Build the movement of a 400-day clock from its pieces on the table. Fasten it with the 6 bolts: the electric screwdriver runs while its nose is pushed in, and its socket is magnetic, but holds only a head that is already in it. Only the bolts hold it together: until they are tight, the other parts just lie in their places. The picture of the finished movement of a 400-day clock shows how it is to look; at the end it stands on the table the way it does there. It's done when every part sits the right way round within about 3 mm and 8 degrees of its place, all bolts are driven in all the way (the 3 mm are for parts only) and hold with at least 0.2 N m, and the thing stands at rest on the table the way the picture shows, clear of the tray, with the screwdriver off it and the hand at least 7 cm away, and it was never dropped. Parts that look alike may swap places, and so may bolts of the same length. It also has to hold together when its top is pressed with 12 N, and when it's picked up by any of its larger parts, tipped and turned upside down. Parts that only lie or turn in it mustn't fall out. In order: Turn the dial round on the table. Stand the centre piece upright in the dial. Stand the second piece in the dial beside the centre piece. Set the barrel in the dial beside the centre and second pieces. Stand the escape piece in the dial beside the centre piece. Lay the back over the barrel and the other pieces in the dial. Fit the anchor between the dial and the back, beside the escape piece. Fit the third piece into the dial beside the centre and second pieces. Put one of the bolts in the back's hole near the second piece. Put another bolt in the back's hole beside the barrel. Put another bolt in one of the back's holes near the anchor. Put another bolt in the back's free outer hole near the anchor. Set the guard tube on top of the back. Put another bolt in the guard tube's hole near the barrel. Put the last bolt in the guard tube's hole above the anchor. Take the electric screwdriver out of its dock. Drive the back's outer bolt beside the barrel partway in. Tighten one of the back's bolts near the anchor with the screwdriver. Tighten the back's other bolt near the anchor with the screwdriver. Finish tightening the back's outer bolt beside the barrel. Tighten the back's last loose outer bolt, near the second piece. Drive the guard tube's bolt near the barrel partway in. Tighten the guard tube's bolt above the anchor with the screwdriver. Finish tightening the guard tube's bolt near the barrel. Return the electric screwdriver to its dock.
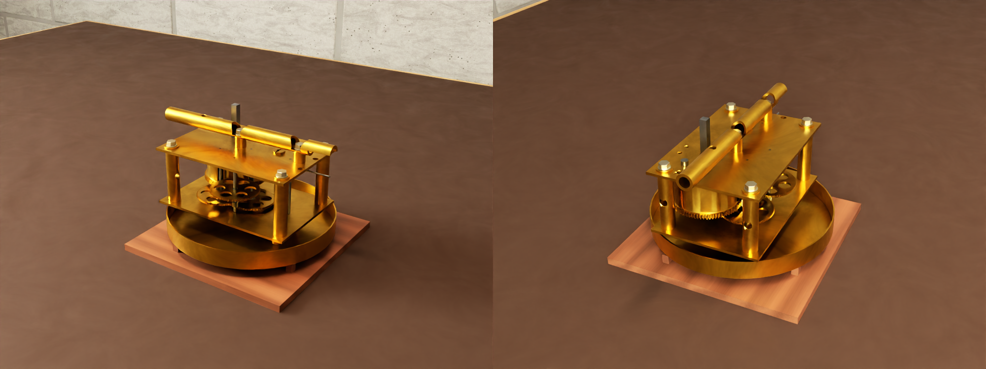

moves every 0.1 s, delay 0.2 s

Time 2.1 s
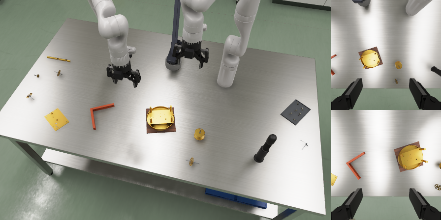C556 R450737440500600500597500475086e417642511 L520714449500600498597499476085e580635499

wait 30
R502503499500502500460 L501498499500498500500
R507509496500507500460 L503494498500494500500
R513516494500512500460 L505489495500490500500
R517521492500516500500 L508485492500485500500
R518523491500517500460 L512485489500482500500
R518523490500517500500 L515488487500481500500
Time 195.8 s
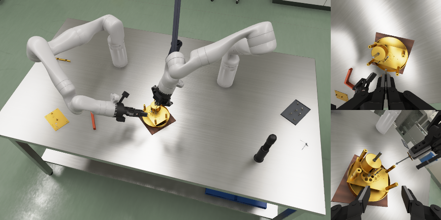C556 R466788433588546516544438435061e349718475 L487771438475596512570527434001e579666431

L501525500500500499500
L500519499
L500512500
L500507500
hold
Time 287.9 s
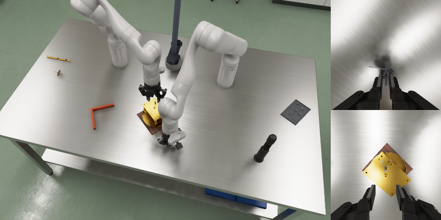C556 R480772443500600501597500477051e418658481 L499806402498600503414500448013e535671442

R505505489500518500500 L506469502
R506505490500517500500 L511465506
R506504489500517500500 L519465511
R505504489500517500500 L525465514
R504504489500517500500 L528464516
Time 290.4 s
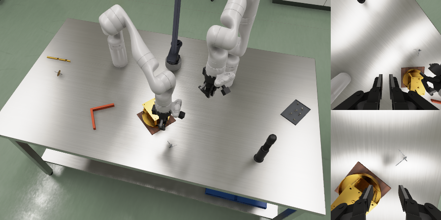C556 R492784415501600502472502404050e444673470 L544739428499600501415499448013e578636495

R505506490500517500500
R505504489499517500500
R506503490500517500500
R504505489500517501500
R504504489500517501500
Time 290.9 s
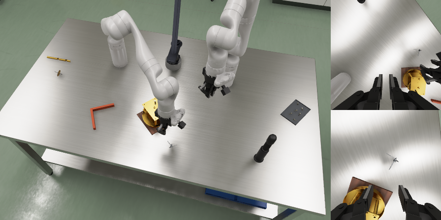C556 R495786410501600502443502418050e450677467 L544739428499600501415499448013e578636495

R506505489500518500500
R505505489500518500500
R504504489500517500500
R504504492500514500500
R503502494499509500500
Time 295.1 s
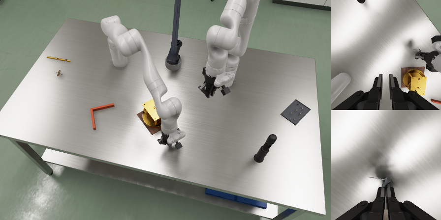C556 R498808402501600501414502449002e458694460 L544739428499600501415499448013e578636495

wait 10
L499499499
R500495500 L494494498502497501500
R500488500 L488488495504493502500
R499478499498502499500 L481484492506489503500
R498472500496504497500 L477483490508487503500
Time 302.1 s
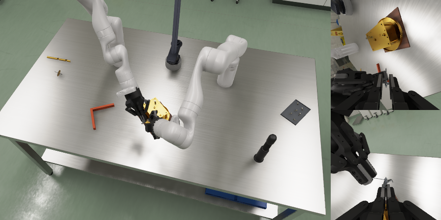C556 R468771415536571440408539492002e411648497 L477764408463571560508566426013e540686426

hold
hold
hold
hold
hold
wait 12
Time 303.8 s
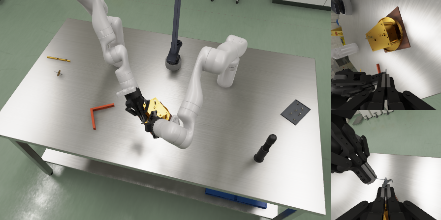C556 R468771415536571440408539492002e411648497 L477765408463571560508567426000e539686426

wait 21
R500500500500500500514
R500500500500500500508
hold
hold
R500499500
R500498501
R499496503
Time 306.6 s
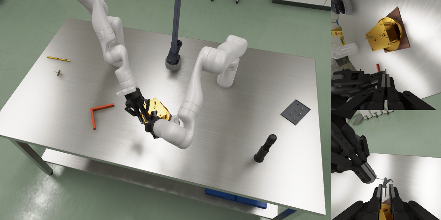C556 R468771415536571440408539492014e411648497 L477765408463571560508566426000e539686426

R496492507
R494488511500501500540
R494487512502501498540
R497492511505502495540
R499498506507503492521 L499500500
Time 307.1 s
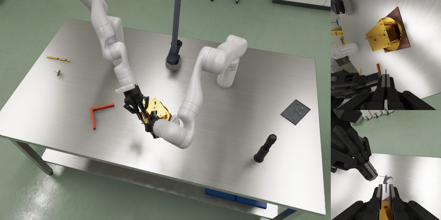C556 R466767417536571440408539492018e410646502 L477765408463571560508566426000e539686426

R503504504509504490500 L500501500500501501500
R503507503511505488500 L503504500500504503500
R504507503512505488500 L507508500499507506500
R503507502513505488500 L509510500499509510500
R504507503513505489500 L509511501499510511500
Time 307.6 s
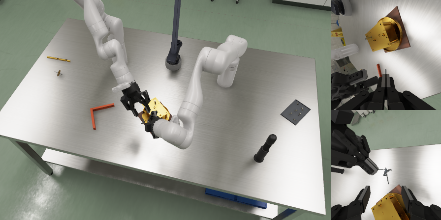C556 R467767422543573447415552504061e399648502 L477766408463571560505566425000e539687426

R504507503513505489500 L509512501499510511500
R505507504514505490500 L509512501498511511500
R504507502514506490500 L511512501498511512500
R504507503514505490500 L512513500498512512500
R503507503514505491500 L512514501499512512500
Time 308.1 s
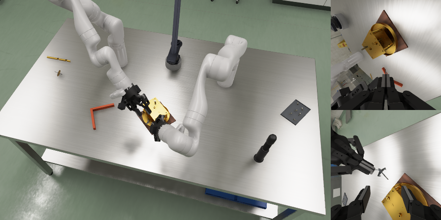C556 R469770423552575460428564526061e387655496 L482772408461565565479563425000e543691421

R504507503513505492500 L510513501499511513500
R504507503514505492500 L511513500498510513500
R503508504516505492500 L511513500498510513500
R504507503517506492500 L510512501498510512500
R506508504517505493500 L509512501498509512500
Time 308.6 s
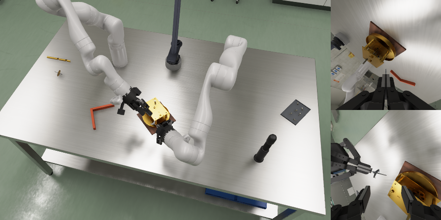C556 R471774425561575474442565549061e382662489 L488779408461559571451552430000e548698416

R505508504517505494500 L510513501498509513500
R504507504517505494500 L511513500499510514500
R504507503517505494500 L511512500499510514500
R504507503517505495500 L510513501498509513500
R504507503516505496500 L507514504498507511500
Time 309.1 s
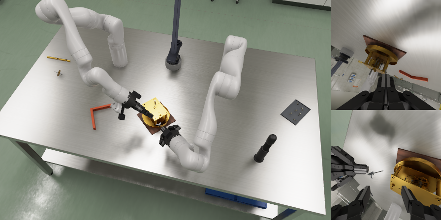C556 R473777427568572490455552573061e381669482 L493785409461552576429535439000e552706411

R505507504516505496500 L504514507499505508500e507511495
R504507504517504497500 L500513510500503504500
R503507503517504497500 L498511512
R504506503516504497500 L496508514
R503508503516504498500 L496505512
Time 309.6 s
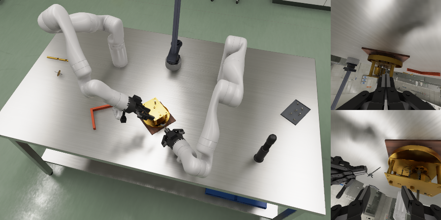C556 R475781429573568505466530589061e383676474 L496792411462547579417520448000e556713408

R505506503516503498500 L497502508
R503505502514503499500 L498501504
R502504502510502499500
R501502501505501500500 L500500500
R501501501502500500500
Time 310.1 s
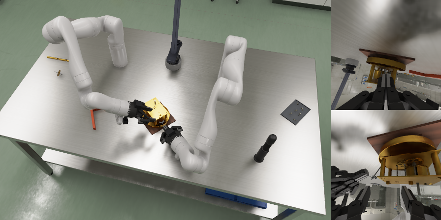C556 R477783431576562518473505596061e387683467 L494795416462547580417520448000e555710409

L500500500500500501500
hold
hold
L500500500
hold
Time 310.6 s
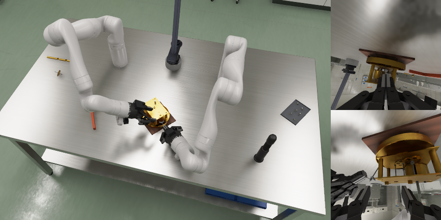C556 R478784431577561521474500597061e387684465 L494795416462547579417520448000e555710409

hold
hold
hold
hold
hold
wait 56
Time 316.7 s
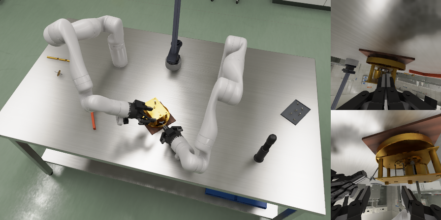C556 R478784431577561521474500597061e387684465 L494795416462547579417520448000e555710409

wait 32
L499500502
L499500505500500499500
L498501507501499499500
L498501508501499499500
L498501509
L497500509
L497500507
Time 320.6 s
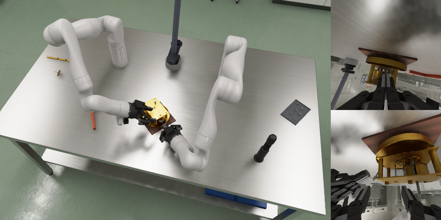C556 R478784431577561521474500597061e387684465 L494795419461547580418521448000e555709409

L498500506
L499500504
L499500503
L499500502
hold
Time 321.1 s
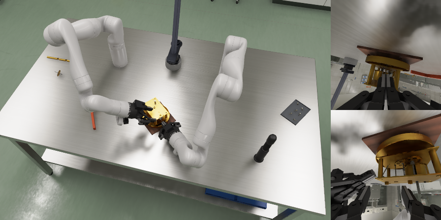C556 R478784431577561521474500597061e387684465 L492796423461547580418521448000e554707410

hold
hold
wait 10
L500500500500500499500
hold
hold
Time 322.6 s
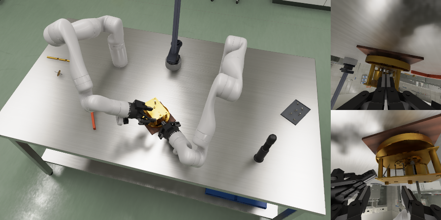C556 R478784431577561521474500597061e387684465 L492796423461547580418521448000e554706410

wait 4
L500501500
L500503500
hold
hold
hold
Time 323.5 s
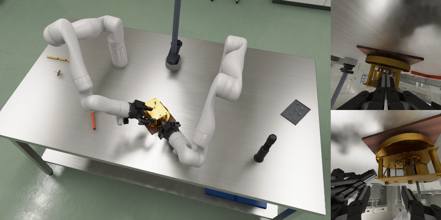C556 R478784431577561521474500597061e387684465 L492796423462547580418522448000e554707410

L500500500
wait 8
R500500500500500500484
R500497500497498500500
R500493501493496501500
R499488501489494502500
R499485502486492503500
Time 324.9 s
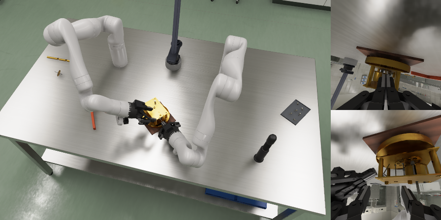C556 R478783431576561520472503596053e387684465 L492796423462547580418522448000e554707410

R499484502484491503500
R500484503484491503500
R499485503484491503500
R499484504485491504500
R499486504486491504500
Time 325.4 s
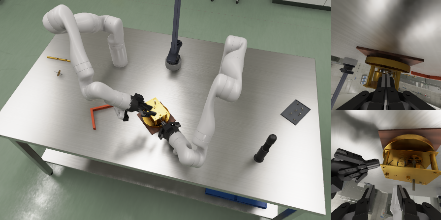C556 R477776432571569514458526587045e389674473 L492796423462547580418522448000e554707410

R500486504487492504500
R499487504487492504500
R499486505487490504500
R499486506487489504500
R499486507487489505500
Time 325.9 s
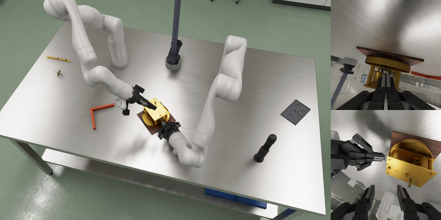C556 R477769435564577506443542570045e391663482 L492796423462547580418522448000e554707410

R498487507487490505500
R498488508487489505500
R497489509487489506500
R498490512488488506500e505486521
R498492512488489506500
